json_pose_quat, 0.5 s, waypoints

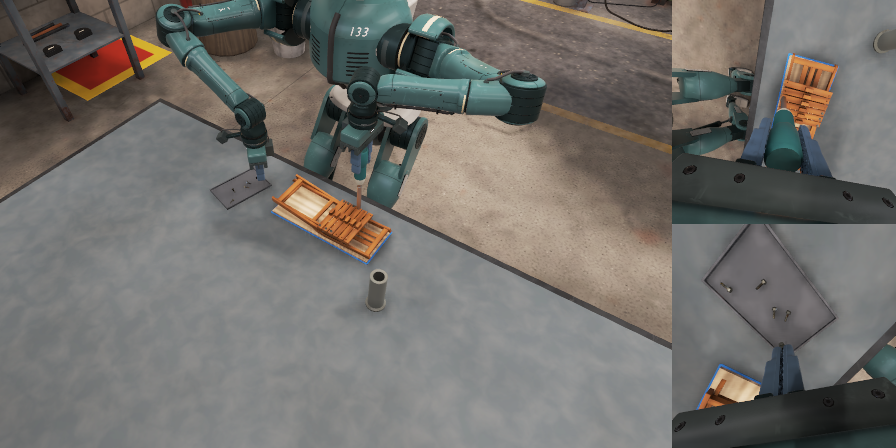R 376 -89 803, 0 0 -100, -70 -71 0, 2. L 328 207 964, -1 1 -100, 100 1 -1, 34. Base. Camera 1038 621 1704, -53 -37 -76, -57 82 0
{"right": {"position": [0.376, -0.089, 0.803], "rotation": [0.002, -0.925, 0.381, 0.000], "gripper": 0.002}, "left": {"position": [0.328, 0.207, 0.964], "rotation": [0.005, -0.704, -0.710, 0.001], "gripper": 0.034}, "base": [0.000, 0.000, 0.000]}

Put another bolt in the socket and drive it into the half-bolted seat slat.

{"right": {"position": [0.376, -0.039, 0.850], "rotation": [0.104, -0.991, 0.076, 0.023], "gripper": 0.000}, "left": {"position": [0.328, 0.207, 0.958], "rotation": [0.002, -0.702, -0.712, 0.002], "gripper": 0.000}, "base": [-0.001, 0.000, 0.000]}
